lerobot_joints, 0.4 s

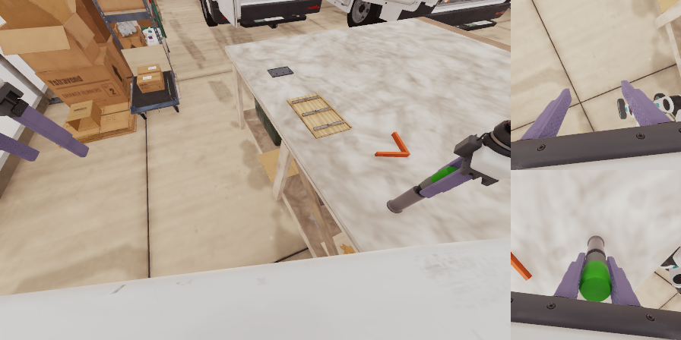R joints 71 100 -77 112 -89 83 150, 316 -508 143, 1 0 -100, -67 74 0, 37. L joints 76 73 -50 112 -89 110 -143, 414 380 287, 14 0 -99, 0 -100 0, 90. Torso joints 357. Base. Camera 141 -8 554, 56 -6 -82, -11 -99 0
{"right_j1.pos": 70.7, "right_j2.pos": 100.2, "right_j3.pos": -77.0, "right_j4.pos": 111.7, "right_j5.pos": -89.1, "right_j6.pos": 82.7, "right_j7.pos": 149.7, "right_grip.pos": 29, "left_j1.pos": 76.3, "left_j2.pos": 73.1, "left_j3.pos": -50.3, "left_j4.pos": 111.7, "left_j5.pos": -88.8, "left_j6.pos": 109.6, "left_j7.pos": -143.3, "left_grip.pos": 70, "t1.pos": 357.0, "forward.pos": 0.0, "left.pos": 0.0, "turn_left.pos": 0.0}

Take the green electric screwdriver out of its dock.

{"right_j1.pos": 70.9, "right_j2.pos": 100.1, "right_j3.pos": -76.5, "right_j4.pos": 111.7, "right_j5.pos": -88.8, "right_j6.pos": 83.9, "right_j7.pos": 149.8, "right_grip.pos": 21, "left_j1.pos": 75.9, "left_j2.pos": 72.8, "left_j3.pos": -50.6, "left_j4.pos": 111.8, "left_j5.pos": -89.3, "left_j6.pos": 109.2, "left_j7.pos": -142.0, "left_grip.pos": 100, "t1.pos": 357.1, "forward.pos": 0.2, "left.pos": 0.0, "turn_left.pos": 0.0}
